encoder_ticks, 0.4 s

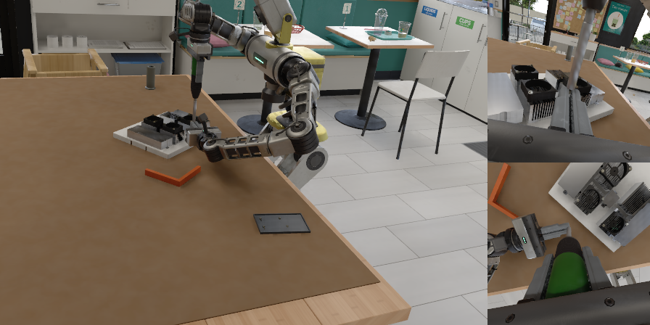R joints 114 -3 -84 75 -68 100 -99, 382 89 280, 1 0 -100, 0 -100 0, 37. L joints 52 62 -81 103 -6 50 -117, 381 98 107, 0 -100 -1, -100 0 0, 2. Torso joints 316. Base. Camera 946 1704 818, -39 -81 -44, -92 38 11
3347,2016,1087,2905,1277,3182,927,37,2639,2758,1122,3220,1983,2614,720,2,316,0,0,2048

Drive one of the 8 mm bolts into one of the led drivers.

3349,2015,1089,2901,1279,3183,926,0,2638,2758,1124,3221,1986,2616,718,5,316,0,0,2048
